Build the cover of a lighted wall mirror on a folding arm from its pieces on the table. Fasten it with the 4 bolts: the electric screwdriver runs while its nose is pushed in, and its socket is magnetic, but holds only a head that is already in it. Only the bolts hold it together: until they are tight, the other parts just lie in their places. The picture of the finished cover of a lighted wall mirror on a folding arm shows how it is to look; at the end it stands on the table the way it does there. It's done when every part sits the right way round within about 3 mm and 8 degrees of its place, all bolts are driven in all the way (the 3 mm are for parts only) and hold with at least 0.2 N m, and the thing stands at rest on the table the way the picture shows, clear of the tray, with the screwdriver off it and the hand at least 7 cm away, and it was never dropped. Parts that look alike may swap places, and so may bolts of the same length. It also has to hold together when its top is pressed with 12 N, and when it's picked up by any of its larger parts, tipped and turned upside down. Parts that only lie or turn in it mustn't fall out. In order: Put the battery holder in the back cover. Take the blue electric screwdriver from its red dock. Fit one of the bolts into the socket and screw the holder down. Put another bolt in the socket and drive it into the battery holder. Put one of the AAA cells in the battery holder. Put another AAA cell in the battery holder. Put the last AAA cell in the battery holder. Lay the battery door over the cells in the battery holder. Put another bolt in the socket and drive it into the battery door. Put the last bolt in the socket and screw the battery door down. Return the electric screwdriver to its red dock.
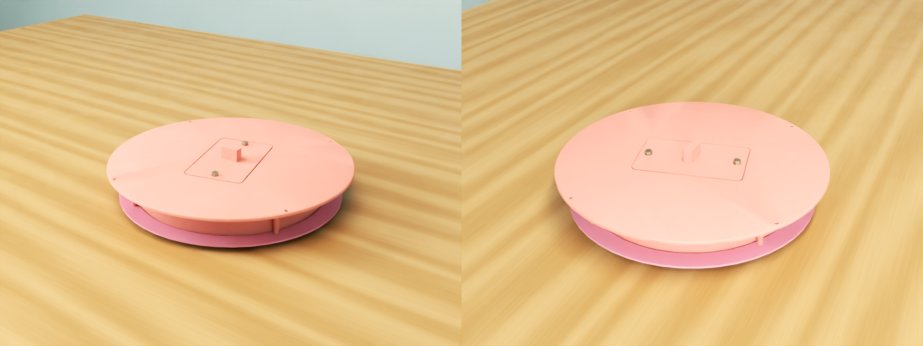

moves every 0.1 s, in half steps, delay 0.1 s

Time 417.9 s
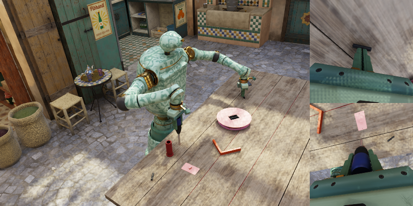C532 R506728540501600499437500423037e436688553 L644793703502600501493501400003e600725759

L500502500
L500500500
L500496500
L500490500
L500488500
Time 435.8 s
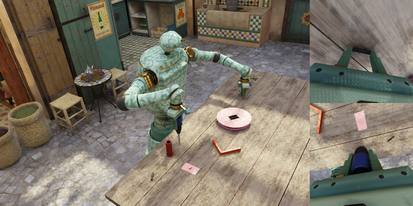C532 R506728540501600499437499423037e436688553 L645792703497600501493501400048e601726758

L488460484500482500500
L481448467500468500500
L474446454502458500500
L469454441502450500500
L463468432502444502500
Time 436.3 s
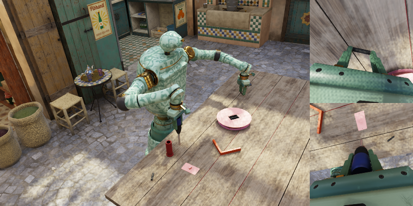C532 R506728540501600499437499423037e436688553 L640780694498600501520501402048e603722757

L459480423502440502500
L458492419502438500500
L457498421502440500500
L457500421502440502500
L456500417502438502500
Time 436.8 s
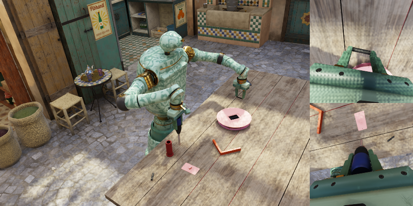C532 R506728540501600499437499423037e436688553 L629776673497600502569503428048e608724744

L456500415502438502500
L456498415502440502500e507512427
L456496415500440502500
L455498413500438502500
L456498415500440502500
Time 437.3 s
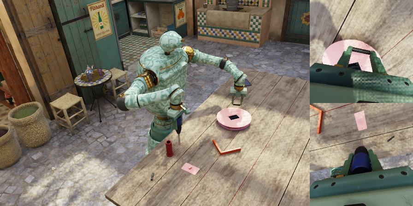C532 R506728540501600499437499423037e436688553 L618776650494600501597506478048e611727724

L459498421500446502500
L466502434500454502500
L473508450500464500500
L481512469498476500500
L491514488498488500500
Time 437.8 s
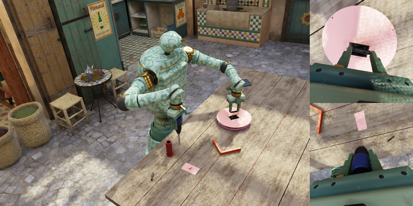C532 R506728539501600499437499423037e436688553 L609778632493600500598507520048e610726706

L496512499
L499506504
L499502504
hold
hold
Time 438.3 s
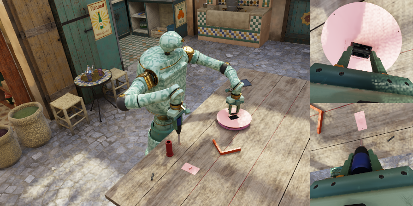C532 R506728540501600499437500423037e436688553 L608780631493600499597507523048e609728705

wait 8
L500502502
L500504502
L498510502
L496514501500498500500
L496514501
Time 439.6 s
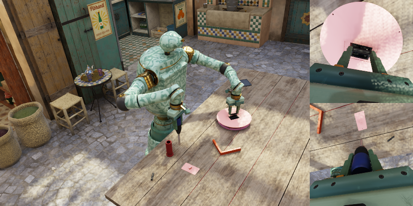C532 R506728540501600499437500423037e436688553 L608782632493600499597508524048e608728705

L498512502
L500508502
hold
L500500500
hold
hold
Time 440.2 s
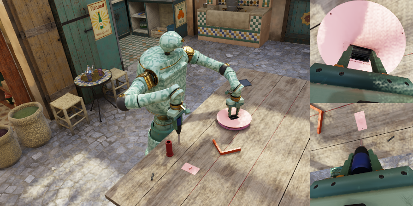C532 R506728540501600499437500423037e436688553 L608784631493600499597508524048e608730705

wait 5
L500500502
L502502502502500498500
L502502502501500496500
L500502502501500494500
L500504502502500491500
L500504502503500493500
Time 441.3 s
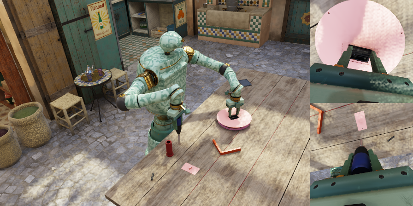C532 R506728539501600499437500423037e436688553 L608785632495600500597505524048e608730705

L500504502501500496500
L500504502
L500504502
hold
L500502502
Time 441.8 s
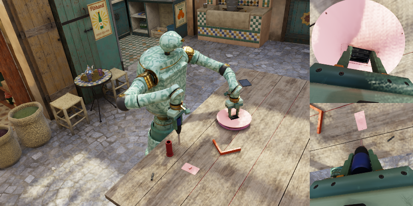C532 R506728540501600499437500423037e436688553 L608786632499600501597501524048e607731704

hold
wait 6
L500500502500500500514
L500500502500500500504
hold
hold
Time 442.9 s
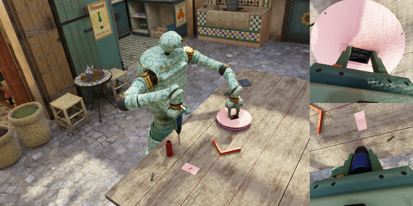C532 R506728540501600499437500423037e436688553 L608787632499600501597501524052e607731704

hold
L498496500
L498492498496500499464
L500490492480500494500
L501492485463500491500
L499496486463502491500
L500504490472502494500e488530539
